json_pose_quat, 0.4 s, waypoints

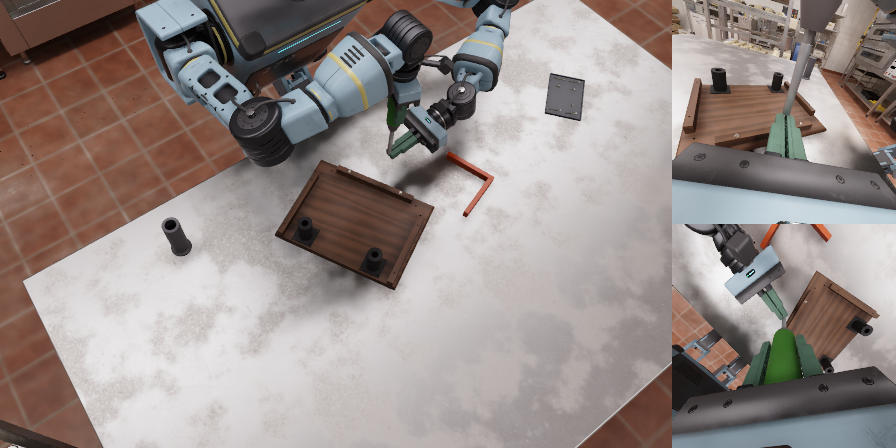R 424 48 1020, -1 1 -100, 94 -35 -1, 33. L 423 60 865, -1 -98 -22, -100 1 1, 2. Base. Camera 986 -524 1961, -39 29 -88, 59 81 1
{"right": {"position": [0.424, 0.048, 1.020], "rotation": [0.007, -0.821, -0.571, -0.001], "gripper": 0.033}, "left": {"position": [0.423, 0.060, 0.865], "rotation": [0.446, 0.551, -0.552, 0.439], "gripper": 0.002}, "base": [0.000, 0.000, 0.000]}

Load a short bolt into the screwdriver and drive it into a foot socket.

{"right": {"position": [0.425, 0.047, 1.023], "rotation": [0.006, -0.821, -0.571, 0.000], "gripper": 0.000}, "left": {"position": [0.423, 0.060, 0.868], "rotation": [0.448, 0.549, -0.549, 0.443], "gripper": 0.000}}
